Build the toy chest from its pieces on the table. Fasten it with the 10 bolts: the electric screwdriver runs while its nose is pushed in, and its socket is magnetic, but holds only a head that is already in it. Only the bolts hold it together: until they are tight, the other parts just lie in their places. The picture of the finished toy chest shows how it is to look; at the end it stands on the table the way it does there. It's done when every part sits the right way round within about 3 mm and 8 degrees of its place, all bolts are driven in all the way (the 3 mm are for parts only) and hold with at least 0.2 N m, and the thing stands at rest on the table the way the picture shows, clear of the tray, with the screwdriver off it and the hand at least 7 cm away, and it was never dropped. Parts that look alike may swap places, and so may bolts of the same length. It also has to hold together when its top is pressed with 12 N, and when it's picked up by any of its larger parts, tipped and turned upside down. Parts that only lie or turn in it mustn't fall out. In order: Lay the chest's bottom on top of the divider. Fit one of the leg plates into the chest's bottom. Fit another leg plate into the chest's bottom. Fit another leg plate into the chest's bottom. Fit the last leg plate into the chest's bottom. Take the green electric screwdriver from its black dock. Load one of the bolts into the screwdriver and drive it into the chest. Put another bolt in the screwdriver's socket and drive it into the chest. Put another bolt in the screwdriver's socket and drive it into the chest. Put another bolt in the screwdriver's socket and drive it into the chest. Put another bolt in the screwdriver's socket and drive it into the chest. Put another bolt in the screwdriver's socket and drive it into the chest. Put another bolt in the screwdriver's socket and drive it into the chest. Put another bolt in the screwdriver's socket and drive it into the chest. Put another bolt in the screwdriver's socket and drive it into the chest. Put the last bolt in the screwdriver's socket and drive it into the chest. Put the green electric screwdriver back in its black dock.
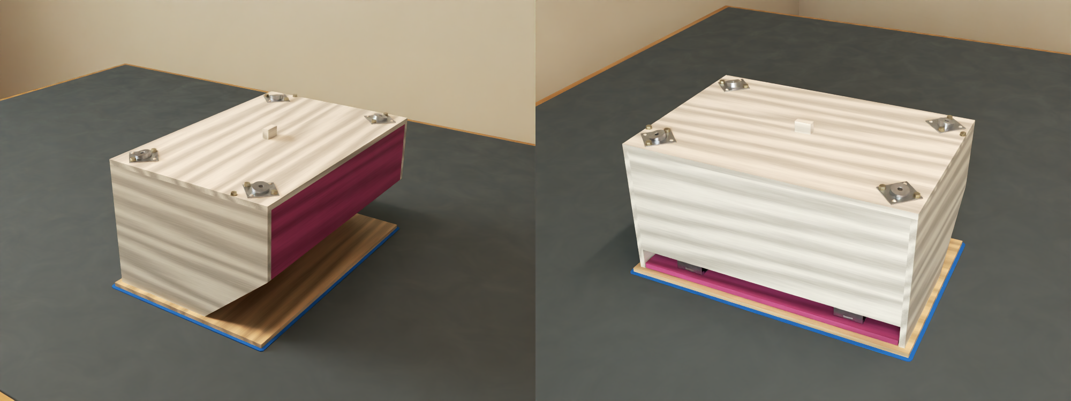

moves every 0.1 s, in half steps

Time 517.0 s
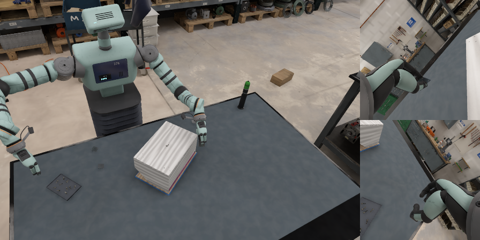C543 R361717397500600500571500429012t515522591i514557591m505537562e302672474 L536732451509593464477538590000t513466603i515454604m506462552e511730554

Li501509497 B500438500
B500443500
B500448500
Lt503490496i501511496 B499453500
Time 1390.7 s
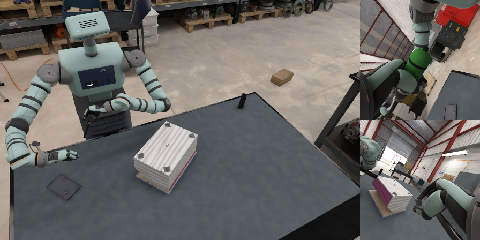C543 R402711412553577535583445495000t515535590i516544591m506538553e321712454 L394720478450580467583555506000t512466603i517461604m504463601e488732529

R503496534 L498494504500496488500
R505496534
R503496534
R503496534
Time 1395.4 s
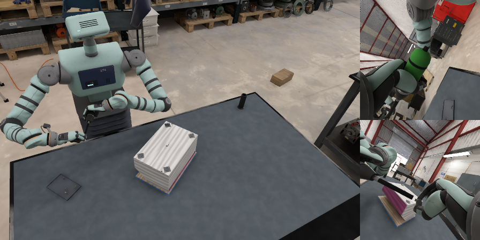C543 R403711437553577535583445495000t515535590i516545591m506538553e308719462 L394720478454582467586551508000t512466603i517461604m504463601e489730527

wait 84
Rt502505497
hold
hold
hold
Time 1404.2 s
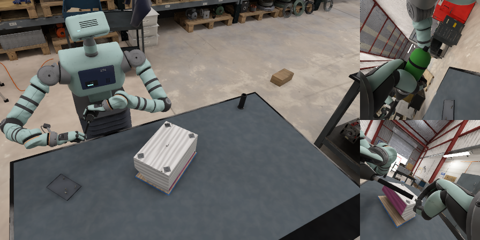C543 R403711437553577535583445495000t515535590i516545591m506538553e308719462 L394720478454582467586551508000t512466603i517461604m504463601e489730527

hold
hold
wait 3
R500496506
R498494510
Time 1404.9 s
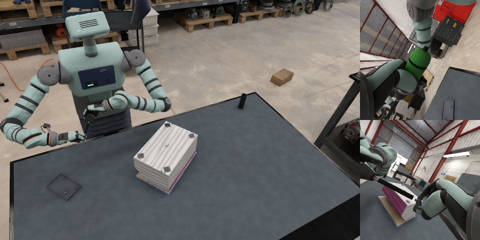C543 R403711438553577535583445495000t515535590i516545591m506538553e308719463 L394720478454582467586551508000t512466603i517461604m504463601e489730527

R498494510t500505497
R498496508
hold
R500496504
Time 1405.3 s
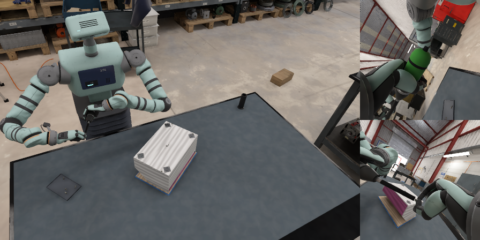C543 R402711439553577535583445495000t515535590i516545591m506538553e307719463 L394720478454582467586551508000t512466603i517461604m504463601e489730527

hold
R502496504
hold
R502496504
R500496504500500498500
R500498504500500494500
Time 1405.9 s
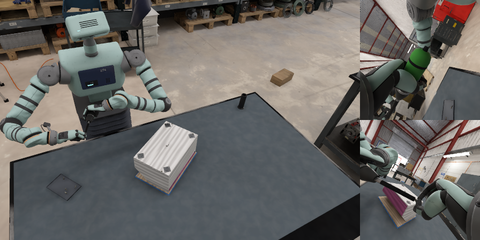C543 R403711439554577535583444495000t515535590i516545591m506538553e307719463 L394720478454582467586551508000t512466603i517461604m504463601e489730527

R500498504500500492500
R498498504500500492500
R500498504502500494500
R502496504500500494500
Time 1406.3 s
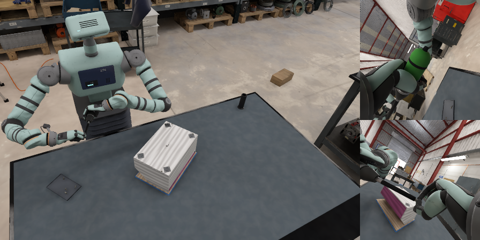C543 R402711439557574535580440495000t515535590i516545591m506538553e307722465 L394720478454582467586551508000t512466603i517461604m504463601e489730527

R502496504500500498500
R502496504500500506500
R502496504498500512500
R500496504498500512500
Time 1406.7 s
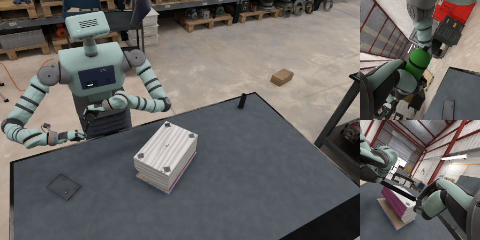C543 R403711439556575535581441495000t515535590i516545591m506538553e307720464 L394720478454582467586551508000t512466603i517461604m504463601e489730527

R500496504500500512500
R500496502498500512500
R500496502498500510500
R502496504500500510500
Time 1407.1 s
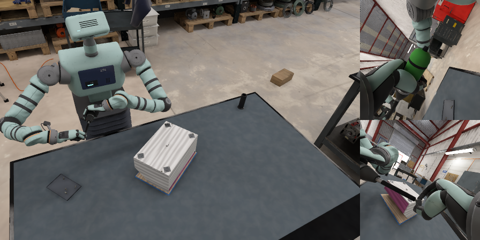C543 R402711439549580535586449495000t515535590i516545591m506538553e307716462 L394720478454582467586551508000t512466603i517461604m504463601e489730527

R504494504500500504500
R502496502500500494500
R500498504500500490500
R498498504500500490500 L500496504
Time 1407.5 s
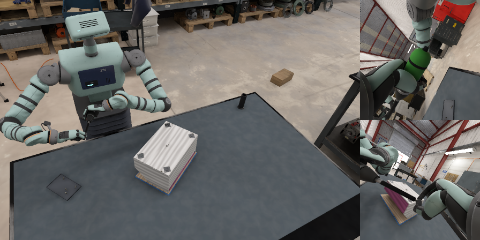C543 R403711439550579535585448495000t515535590i516544591m506538553e307717462 L394720478454582467586551508000t512466603i517461604m504463601e489730527

R498496504500500492500
hold
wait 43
R502498504
hold
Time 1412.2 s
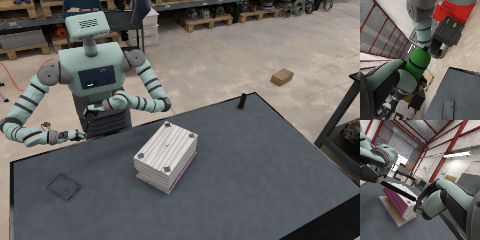C543 R403711439553577535583445495000t515535590i516544591m506538553e307719463 L393720478454582467586551508000t512466603i517461604m504463601e489730527

hold
R500496506
hold
hold
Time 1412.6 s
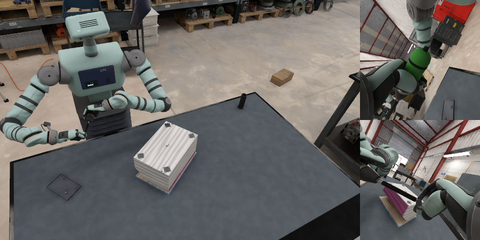C543 R403711440553577535583445495000t515535590i516544591m506538553e307719463 L393720478454582467586551508000t512466603i517461604m504463601e489730527

hold
hold
hold
hold
hold
hold
hold
hold
hold
hold
hold
hold
hold
hold
hold
hold
hold
hold
hold
hold
hold
hold
hold
hold
hold
hold
hold
hold
hold
Rt501505497
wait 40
Rt500502499i500498499
Rt500499500i500501500
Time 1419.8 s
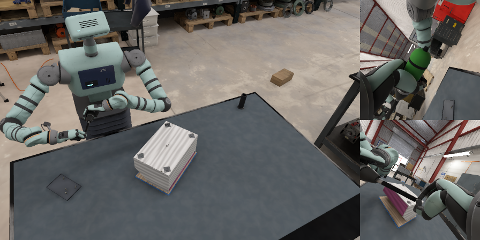C543 R403711440553577535583445495000t515535590i516545591m506538553e307719463 L394720478454582467586551508000t512466603i517461604m504463601e489730527

hold
Rt500498500i500502500
Rt500495500i499505500m500499502
Rt500494500i499506500m500500505
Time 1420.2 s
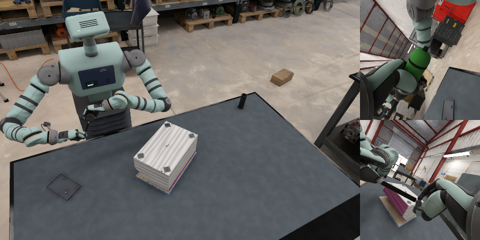C543 R403711440553577535583445495000t515532590i515548591m506538554e307719463 L394720478454582467586551508000t512466603i517461604m504463601e489730527

Rm500500505
Rt500497500m500500505
Rm500500504
Rm500499504
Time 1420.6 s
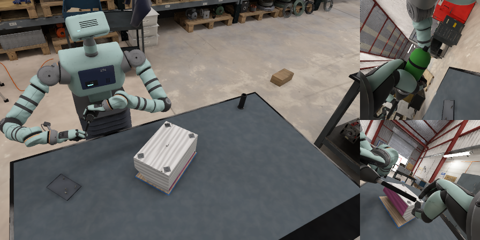C543 R403711440553577535583445495004t515528590i515551591m506537560e307719463 L394720478454582467586551508000t512466603i517461604m504463601e489730527

hold
hold
hold
hold
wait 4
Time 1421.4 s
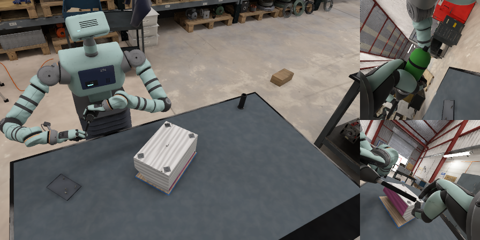C543 R403711440553577535583445495004t515528590i515552591m506537562e307719463 L393720478454582467586551508000t512466603i517461604m504463601e489730527

L500496506
L500496508
L500496514
L500498518e498510508
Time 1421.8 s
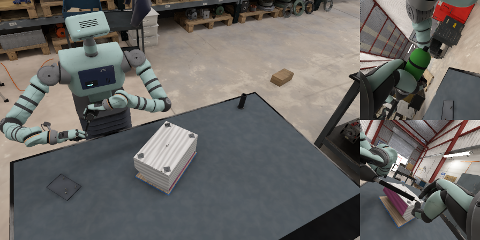C543 R403711440553577535583445495004t515528590i515552591m506537562e307719463 L393720480454582467586551508000t512466603i517461604m504463601e489730528

L506496522504498502500
L515492528506496506500
L531488525512492510500
L547484523518488516500
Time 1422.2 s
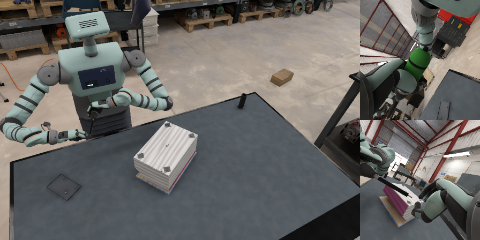C543 R402711440553577535583445495004t515528590i515552591m506537562e307719463 L398719484451582470582555516000t512466603i517461604m504463601e492732533

L562480519522482522500
L574476514529478525500i498520487
L580474512533476527500e540500575
L584474510533476529500
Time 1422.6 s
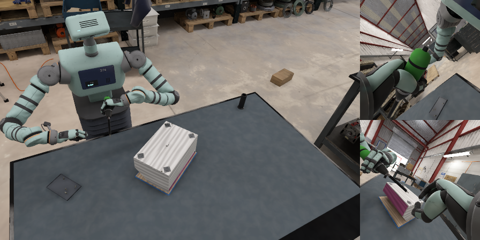C543 R403711440553577535583445495004t515528590i515552591m506537562e307719463 L414714487439577479565563542000t512466603i517462603m504463601e501733548

L584474508533476531500t506481492i498519488
L584474508535476531500
L584474508535476529500
L584476508533474529500
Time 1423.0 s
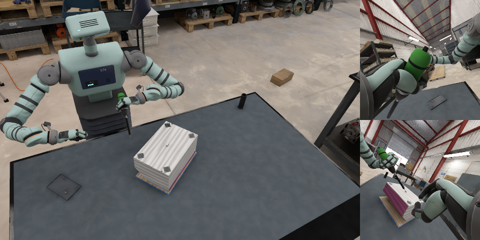C543 R403711440553577535583445495004t515528590i515552591m506537562e307719463 L431709488427567484544562565000t512466603i517462603m504463601e508729565

L584474508533474529500
L584470512535476531500
L584470514535476531500e513474566
L584472514533474529500
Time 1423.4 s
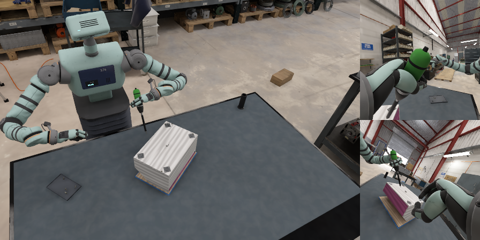C543 R403711440553577535583445495004t515528590i515552591m506537562e307719463 L452702491415551484512547587000t512466603i517462603m504463601e513723581

L584474512533474529500
L584472510533476529500
L584472508533476529500
L584476510535474531500t507480491
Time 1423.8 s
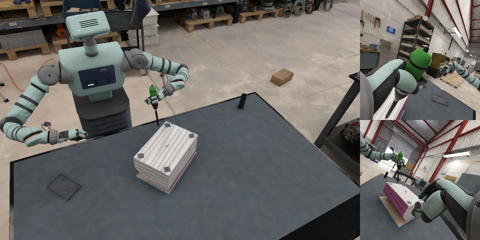C543 R403711440553577535583445495004t515528590i515552591m506537562e307719463 L470697492409535479487524596000t512466603i517462603m504463601e515714593

L578484510533476529500
L572492510529478525500
L560504511524482521500
L544514509518486516500
